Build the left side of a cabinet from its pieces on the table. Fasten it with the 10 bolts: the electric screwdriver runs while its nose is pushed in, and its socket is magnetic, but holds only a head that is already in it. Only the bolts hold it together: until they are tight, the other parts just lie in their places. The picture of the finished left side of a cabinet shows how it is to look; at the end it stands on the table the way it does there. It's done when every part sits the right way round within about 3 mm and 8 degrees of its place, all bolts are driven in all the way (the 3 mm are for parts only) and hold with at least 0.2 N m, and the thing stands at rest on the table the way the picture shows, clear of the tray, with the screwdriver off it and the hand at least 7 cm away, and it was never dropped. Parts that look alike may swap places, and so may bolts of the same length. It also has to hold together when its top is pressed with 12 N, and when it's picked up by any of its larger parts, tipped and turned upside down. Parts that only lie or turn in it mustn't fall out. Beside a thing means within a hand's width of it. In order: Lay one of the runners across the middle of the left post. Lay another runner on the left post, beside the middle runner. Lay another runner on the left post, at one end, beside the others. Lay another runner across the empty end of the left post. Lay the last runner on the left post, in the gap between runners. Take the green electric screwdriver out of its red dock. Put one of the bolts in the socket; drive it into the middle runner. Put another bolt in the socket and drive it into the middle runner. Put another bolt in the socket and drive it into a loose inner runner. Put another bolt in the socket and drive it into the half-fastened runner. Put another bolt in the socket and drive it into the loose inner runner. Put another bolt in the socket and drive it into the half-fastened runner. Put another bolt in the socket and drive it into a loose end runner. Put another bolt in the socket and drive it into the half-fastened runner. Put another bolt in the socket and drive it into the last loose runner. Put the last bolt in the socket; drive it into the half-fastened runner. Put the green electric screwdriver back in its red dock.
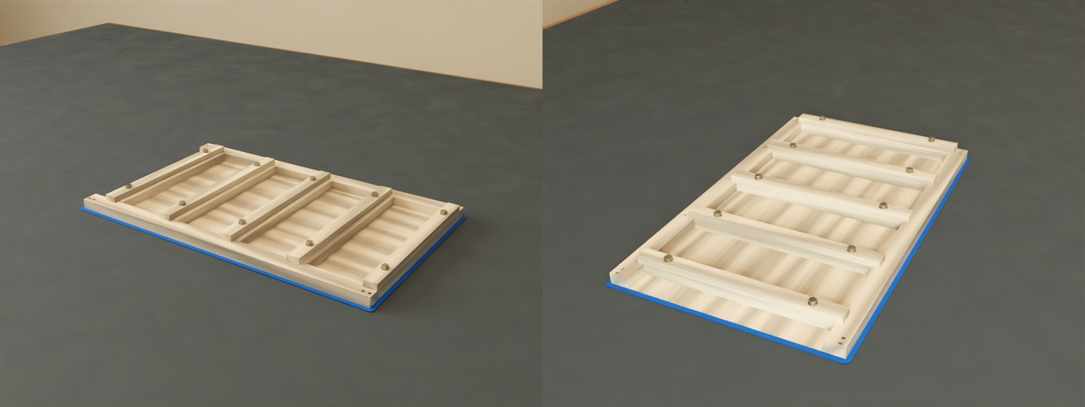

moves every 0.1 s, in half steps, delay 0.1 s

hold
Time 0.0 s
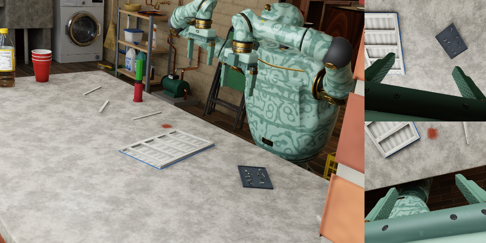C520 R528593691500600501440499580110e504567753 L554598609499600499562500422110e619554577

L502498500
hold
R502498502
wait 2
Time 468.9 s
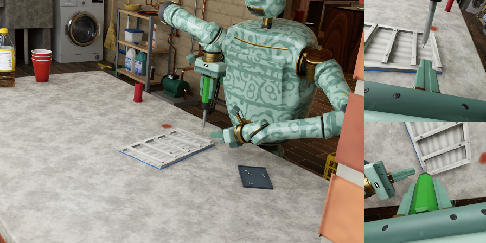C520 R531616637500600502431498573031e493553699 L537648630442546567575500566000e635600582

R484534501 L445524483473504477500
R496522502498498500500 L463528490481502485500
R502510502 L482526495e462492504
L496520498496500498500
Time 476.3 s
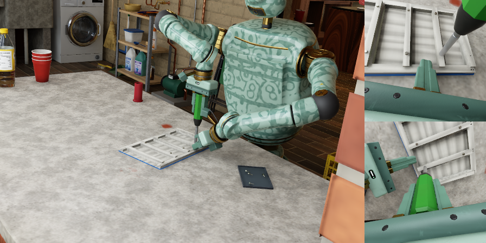C520 R529629637500600502431498572031e492559698 L526659627452565559577499564000e619596583

hold
hold
hold
R500508500
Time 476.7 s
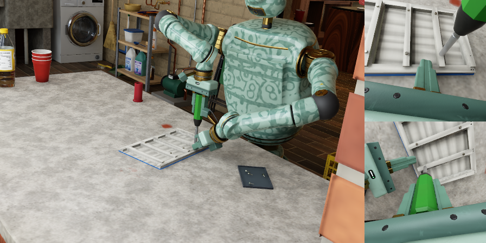C520 R529629637500600502431498572031e492559698 L526659627452565559577499564000e619596583

hold
hold
R500508500
hold
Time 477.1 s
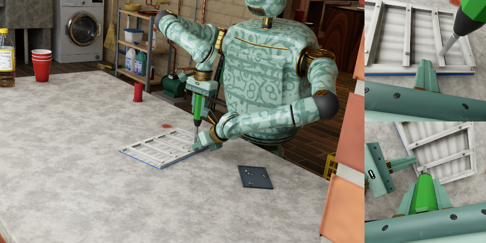C520 R529630637500600502431498572031e492559698 L526659627452565559577499564000e619596583

hold
R500508500
hold
hold
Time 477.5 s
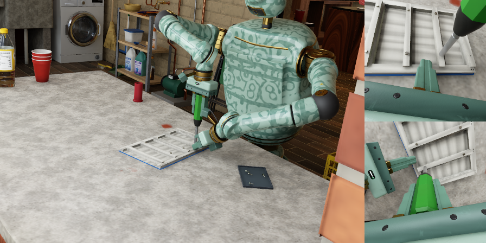C520 R529630637500600502431498572031e492559698 L526659627452565559577499564000e619596583

R500508500
hold
hold
R500508500
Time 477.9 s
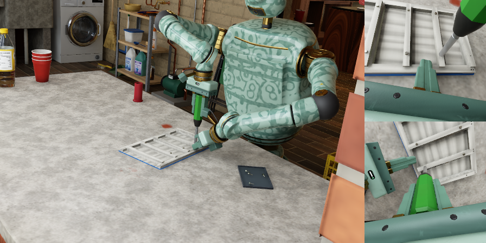C520 R529630637500600502431498572031e492559697 L526659627452565559577499564000e619596583

hold
R500508502
hold
R500508500
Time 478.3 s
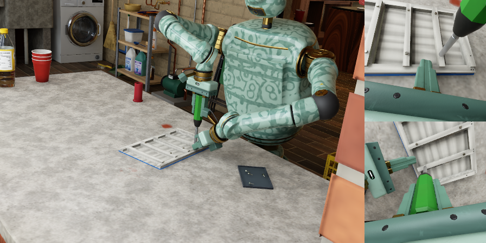C520 R529630638500600502431499572031e492559698 L526659627452565559577499564000e619596583

hold
R500510500
hold
R500508500
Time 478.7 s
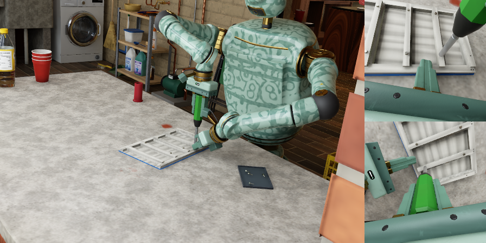C520 R529630638500600502430498571031e492559698 L526659627452565559577499564000e619596583

R500508500
hold
hold
hold
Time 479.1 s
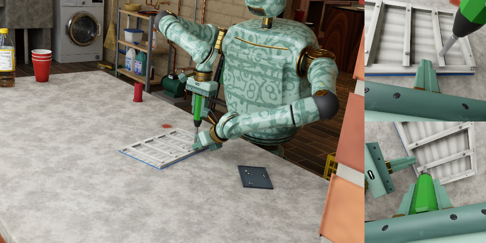C520 R529630637500600502431498572031e492559698 L526659627452565559577499564000e619596583

hold
R500510500
hold
R500508500
hold
hold
hold
R500510500
hold
R500508500
hold
hold
hold
R500510500
hold
hold
R500508500
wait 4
Re504492498
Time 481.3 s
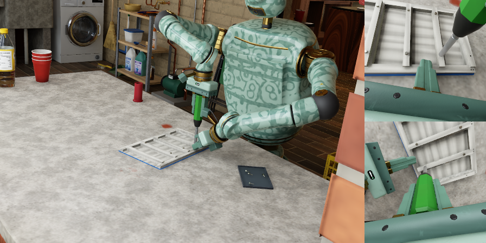C520 R529630637500600502431498572031e492559697 L526659627452565559577499564000e619596583

hold
hold
hold
hold
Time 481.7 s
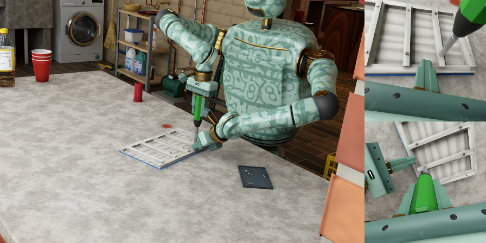C520 R529630637499600502431498572031e492558697 L526659627452565559577499564000e619596583

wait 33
R500502500
R498492500
R500478500
R500462500
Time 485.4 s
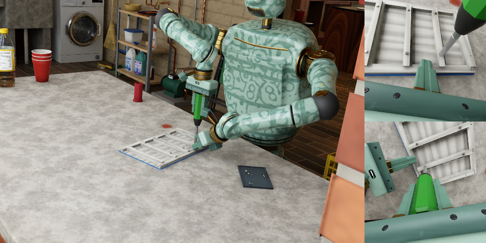C520 R529628637500600502431499572031e492557698 L526659627452565559577499564000e619596582

R502448500
R504450502
R502462500 L502492502
R500474500 L502478502
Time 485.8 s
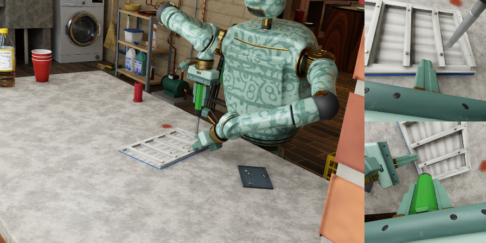C520 R529618637500600502431499572031e494551700 L526658627452565559577499564000e619596582

R500484502 L512464491496498496500
R500490502 L529460476491496488514
L548472459485492477506
R502498500 L567490442478488467500
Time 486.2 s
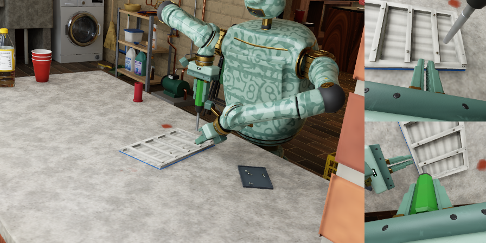C520 R529616637500600502431499572031e494550700 L532651622457573553574496567009e623586580

L577502434474488465500
L581504432474486465506
L582504430472484465500e526438503
L582504430470484465507
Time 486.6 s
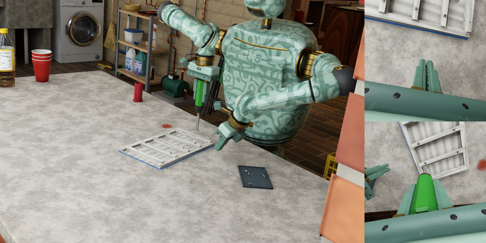C520 R529617637500600502431499572031e494550700 L549652607473591532565492576006e631572580

L582504430470484465500e528470505
L584502428468482468500e536494500
L579504434470484469500e532500500
L567510440475486473500e524506501
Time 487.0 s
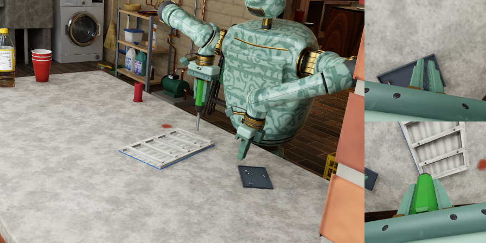C520 R529617637500600502431498572031e494550700 L567653591493599509553496585008e639569581

L548510459479490483500
L529520480487494489500
L509514489
L502506498
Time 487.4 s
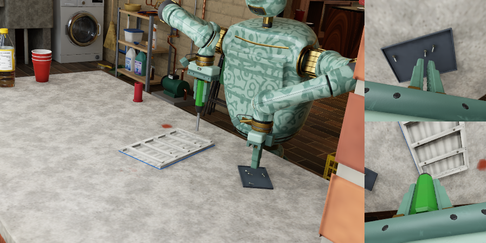C520 R529617637500600502431498572031e494549700 L574655585501600499548500588008e640569581

L502500502
hold
hold
hold
hold
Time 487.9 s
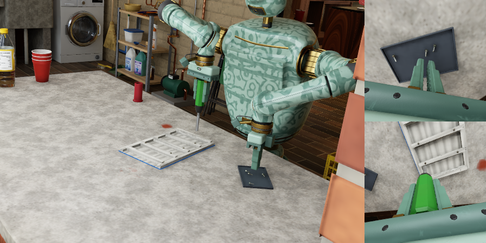C520 R529617637500600502431499572031e494549700 L574656585501600499548500588008e640569581

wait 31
L500504500
L498514502
L496520502500498500500
L496522502
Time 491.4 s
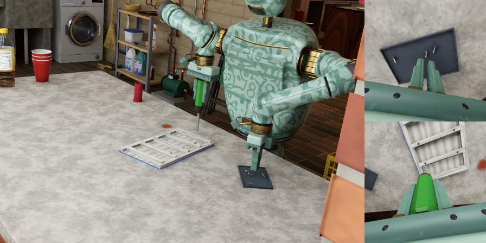C520 R529617637500600502431499572031e494549700 L574658585502600499548500588008e638571580

L498520502
L502516502
L502510502
hold
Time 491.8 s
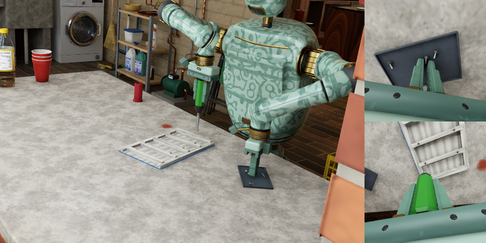C520 R529617637500600502431499572031e494549700 L574662586502600499547500588008e637573580

L500500500
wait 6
L500500500498500500492
hold
hold
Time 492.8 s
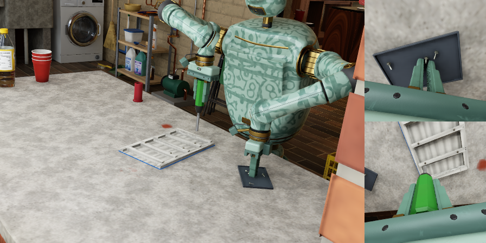C520 R529617637500600502431499572031e494549700 L573662585502600499547500588001e637573580

L502500502
hold
hold
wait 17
L500490500
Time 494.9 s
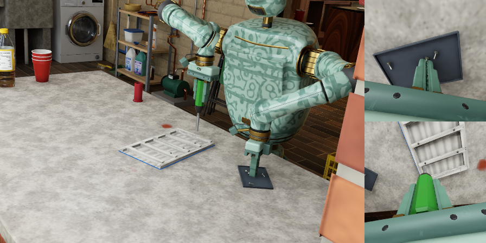C520 R529617637500600502431499572031e494549700 L574662585501600499547500588002e637573580

L500476502
L493460518509502510500
L482450545523506523500
L474458569536510534500
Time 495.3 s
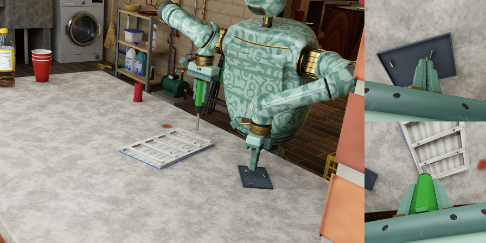C520 R529617637500600502431499572031e494549700 L572655590493600507549498587002e643571581

L464476586542512544500
L461486590545512550500
L463484588545512552500
L464482586545512554500
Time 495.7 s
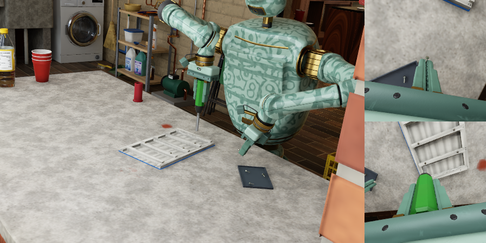C520 R529617637500600502431499572031e494550700 L563651609463584539560490579002e653581582

L464482582543510554500
R506490502 L464482582543508556500
R516480503 L468480582541508556500
R538470506 L472480576539504552500
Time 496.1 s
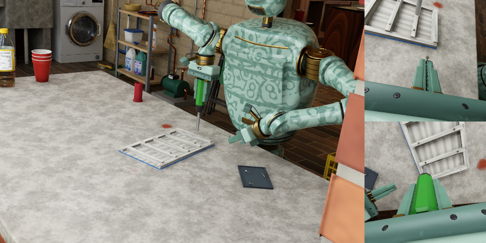C520 R530615638500600502431499572031e495548700 L555647628440548564570493571002e657595584

R566462507 L475484565534502546500
R576460506 L483492549524500535500
R572466506500502500500 L490498531515500521500
R560478505 L495502516509500512500
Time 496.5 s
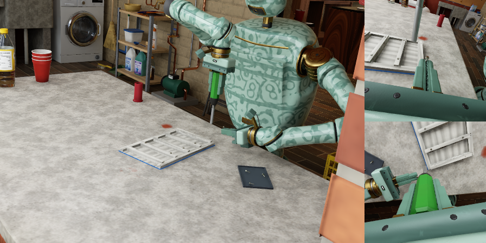C520 R546607639499600502431498572031e502543696 L551644638432518571572499569002e656611589

R546492504
R528506503
R512516501
R504514502
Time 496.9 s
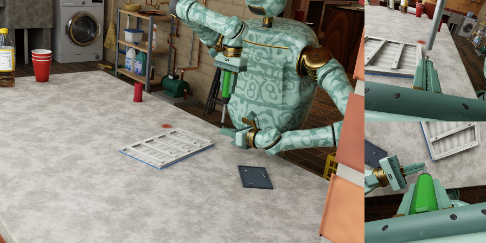C520 R552608639499600502431499573031e504544693 L551645639432515571572499569002e656612590

L500498502
hold
hold
hold
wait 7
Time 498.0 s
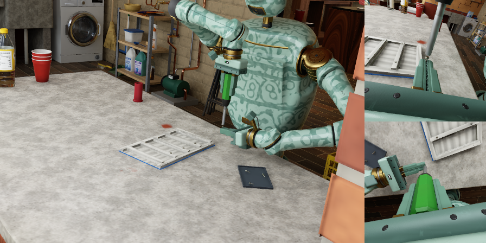C520 R552609639500600502431499573031e504544693 L550645639432515571572499569002e656612590

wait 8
R500500502
R502502502
R502504502
R502506502
R500506500
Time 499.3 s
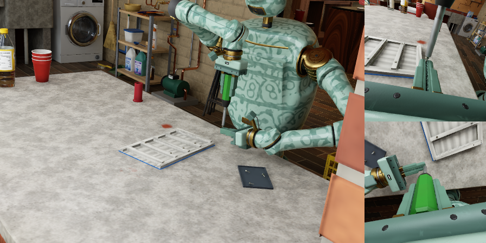C520 R553610640500600502431499573031e504545692 L550645639432515571572499569002e656612590

R500506500
R500506500
hold
R500504502
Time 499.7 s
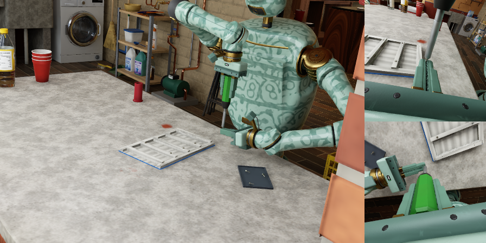C520 R553611639500600502431499573031e504545692 L551645639432516571572499569002e656612590

hold
R500504502
hold
R502506502
hold
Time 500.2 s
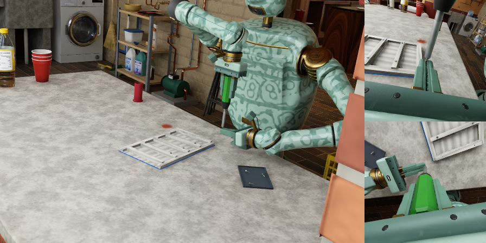C520 R553612639499600501431499573031e504546692 L551645639432516571572499569001e656612590

hold
hold
hold
hold
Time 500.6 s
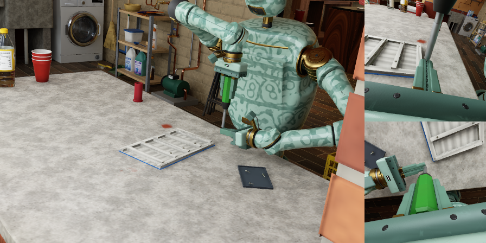C520 R553612639499600501431499573031e504546692 L551645639432516571572499569001e656612590

R500502502
R500496502
R502490502
R502490500
hold
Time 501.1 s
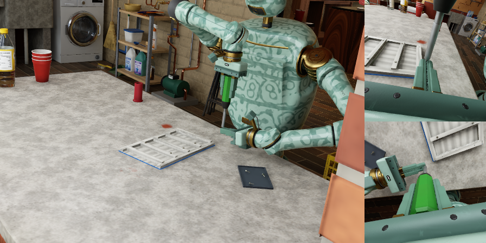C520 R553611639499600501431498573031e504545692 L550644639432516571572499569001e656612590

hold
hold
hold
hold
L500502500500500500514
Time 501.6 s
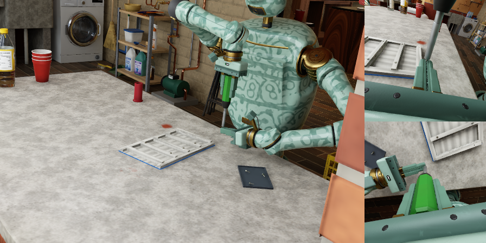C520 R553611639499600502431498573031e504545692 L550644639432515571572499569001e656612590

L500502500500500500511
R500496502
L502500502
hold
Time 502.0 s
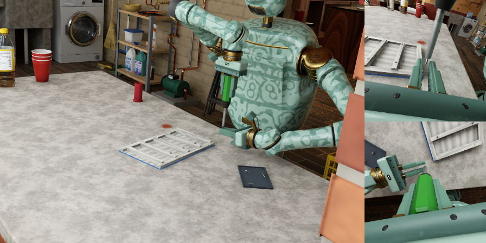C520 R553611639500600502431499573031e504545692 L550645639432515571572499569012e656612590

hold
R502494502
R502486502
R500480502
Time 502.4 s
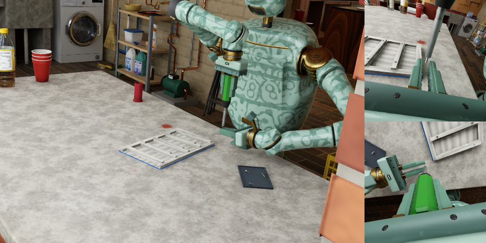C520 R553610639500600502431499573031e504544693 L551645639432515571572499569012e656612590

R500478502
R500482502
hold
hold
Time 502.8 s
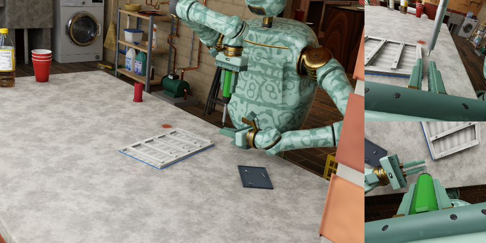C520 R553607640500600502431499573031e505543693 L551645639432515571572499569012e656612590

hold
hold
hold
hold
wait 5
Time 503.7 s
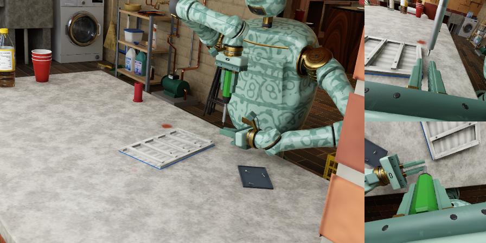C520 R553607640500600502431499573031e505543693 L551645639432515571572499569012e656612590

hold
hold
hold
hold
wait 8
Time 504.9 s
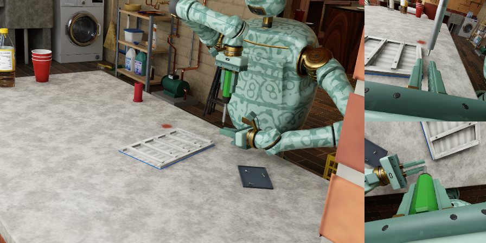C520 R553607640500600502431499573031e505543693 L551645639432515571572499569012e656612590

hold
hold
hold
hold
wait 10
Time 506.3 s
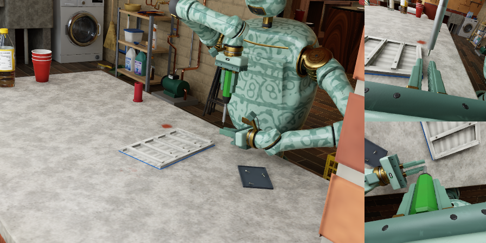C520 R553607640500600502431499573031e505543693 L551645639432515571572499569012e656612590

hold
hold
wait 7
R500496502
R492494508 L508500492e506488496
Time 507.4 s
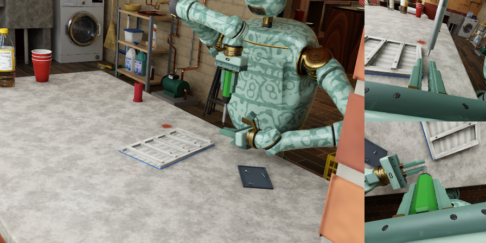C520 R553607640500600502431499573031e505543693 L551645639432515571572499569012e656612590

R483492515 L515500483498500498503
R463498530 L502504500486510493500
R444508547 L481510523471520485496
R433514556 L460512538463526482500
